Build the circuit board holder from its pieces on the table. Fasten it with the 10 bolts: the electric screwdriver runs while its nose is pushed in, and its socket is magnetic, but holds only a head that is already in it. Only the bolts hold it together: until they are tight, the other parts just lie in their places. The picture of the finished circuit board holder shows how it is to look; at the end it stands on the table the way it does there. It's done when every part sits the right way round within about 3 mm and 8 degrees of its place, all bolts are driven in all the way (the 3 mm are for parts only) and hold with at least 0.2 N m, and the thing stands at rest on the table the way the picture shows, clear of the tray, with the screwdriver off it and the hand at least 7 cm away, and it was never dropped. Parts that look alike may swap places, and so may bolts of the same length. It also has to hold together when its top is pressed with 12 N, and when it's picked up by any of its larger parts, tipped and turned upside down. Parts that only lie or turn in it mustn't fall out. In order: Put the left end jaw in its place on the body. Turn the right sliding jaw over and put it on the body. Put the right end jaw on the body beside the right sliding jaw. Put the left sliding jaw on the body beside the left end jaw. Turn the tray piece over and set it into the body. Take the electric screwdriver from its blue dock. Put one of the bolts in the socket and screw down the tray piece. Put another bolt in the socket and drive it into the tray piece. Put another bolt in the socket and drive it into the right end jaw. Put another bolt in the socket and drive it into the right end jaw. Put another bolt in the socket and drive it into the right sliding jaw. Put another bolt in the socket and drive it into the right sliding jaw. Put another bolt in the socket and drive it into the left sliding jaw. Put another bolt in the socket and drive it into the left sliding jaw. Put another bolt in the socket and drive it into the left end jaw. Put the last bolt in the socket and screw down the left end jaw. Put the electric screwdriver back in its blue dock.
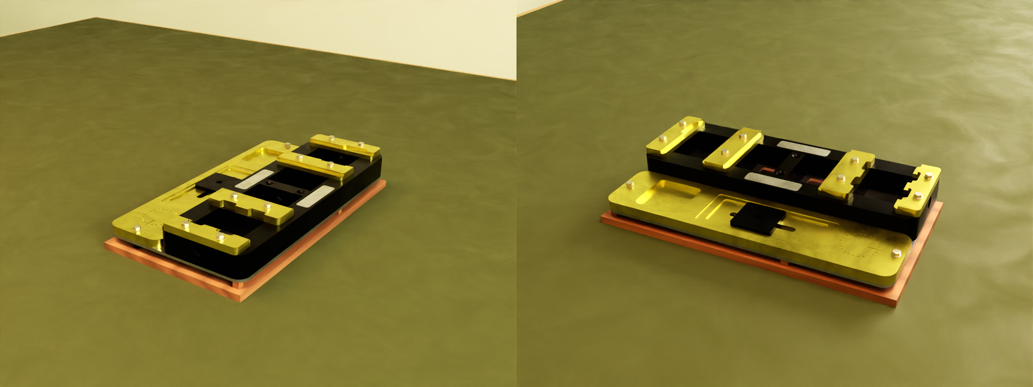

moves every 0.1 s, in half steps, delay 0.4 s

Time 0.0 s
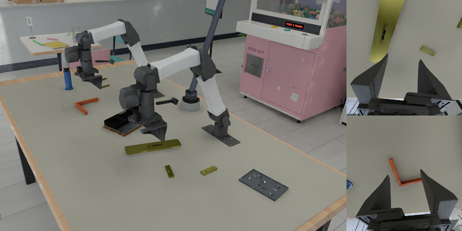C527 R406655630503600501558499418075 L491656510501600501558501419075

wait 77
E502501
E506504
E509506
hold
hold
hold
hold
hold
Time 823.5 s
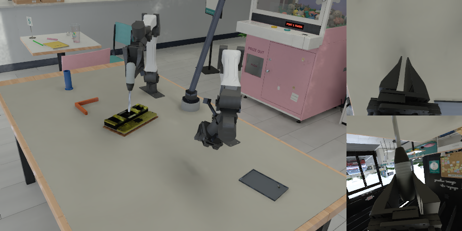C527 R453616560482540410598501480037 L531655499452586518586542529012

R458464483483504503500 L602532435481508479500
R473462483479502505500 L604530436483508478500
R484448488475500507500 L606526440486508478500
R490440490474500509500 L611526447489508477500
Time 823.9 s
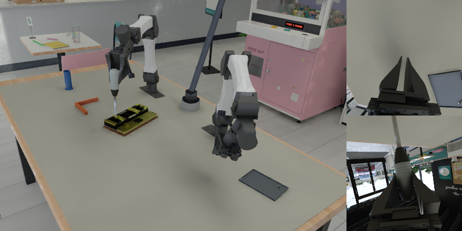C527 R438622559476548416596499472037 L548661485463593508592535520012

R491434491474500509500 L617528453490508476500
R493426490 L619528460492506477500
L620526465493506475500
L614524471496506478500
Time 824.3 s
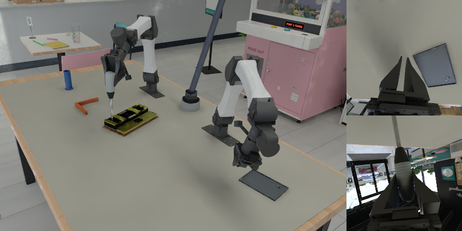C527 R436625560475549416596498471037 L567665475476597501596524512012

L598522476497506480500
L582520482499504484500
L567518489499504487500
L553514491500504490500
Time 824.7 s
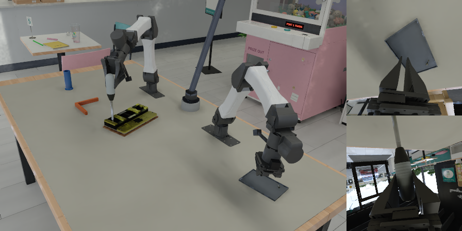C527 R436626560475550417596498471037 L588669469491600497599510508012

L533510494499502494500
hold
hold
hold
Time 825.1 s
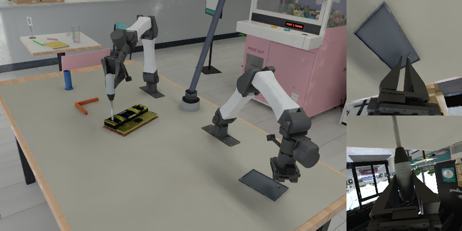C527 R436626560475550417596498471037 L600672467499600497600502505012

hold
hold
hold
hold
hold
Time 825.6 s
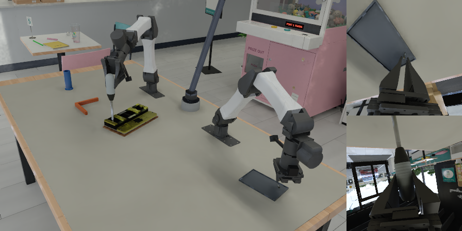C527 R436626560475550417596498471037 L601672467499600497600501505012

hold
hold
hold
hold
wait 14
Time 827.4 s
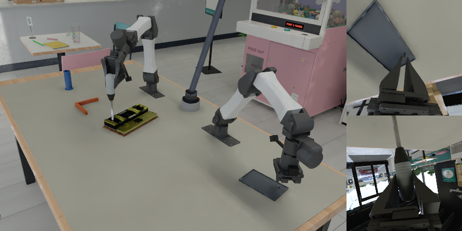C527 R436626560475550417596498471037 L601672467499600497600501505012

hold
hold
hold
hold
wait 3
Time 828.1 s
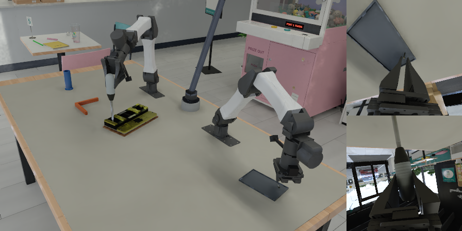C527 R436626560475550417596498471037 L602672467499600497600501506012

hold
hold
hold
hold
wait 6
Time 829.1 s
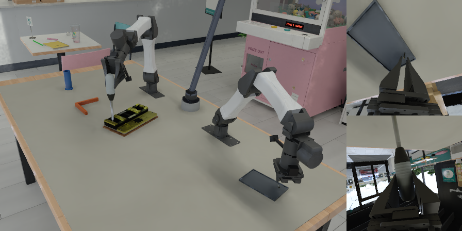C527 R436626560475550417596498471037 L602672467499600497600501506012

hold
hold
hold
hold
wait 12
